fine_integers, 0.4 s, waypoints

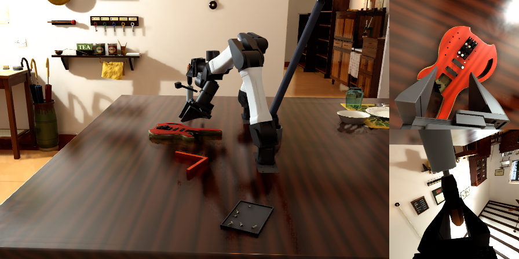R 374 -591 935, 74 -67 -5, 67 74 -1, 27. L 376 -1 840, 49 11 -87, 18 -98 -3, 72. Camera 263 1599 1262, 4 -96 -28, -100 -4 1
37439,-59082,93468,5894,15376,-5741,2729,37587,-91,83992,-29561,-2546,-7859,7196

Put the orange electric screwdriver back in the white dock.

37392,-59046,92403,5860,15199,-5764,1729,37550,-108,83884,-29600,-2587,-7746,7183
